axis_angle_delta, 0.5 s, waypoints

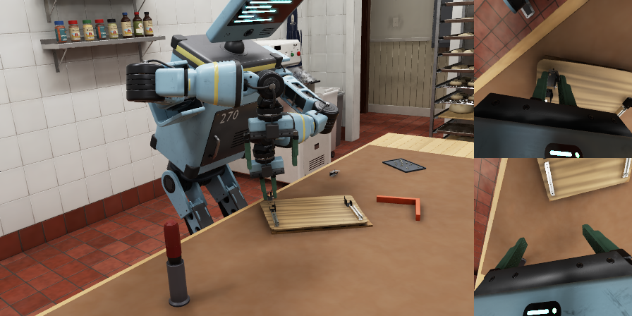R 482 -300 992, 0 1 -100, 72 70 0, 110. L 330 -119 807, 7 6 -100, 74 67 9, 21. Base. Camera 1176 -1210 1352, -64 71 -29, 75 65 -6

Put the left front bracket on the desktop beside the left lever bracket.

right position: 0.0 0.0 0.0
left position: 0.0 0.1 -0.6; rotation: 0.03 0.00 1.00 0.4; gripper: 0.0
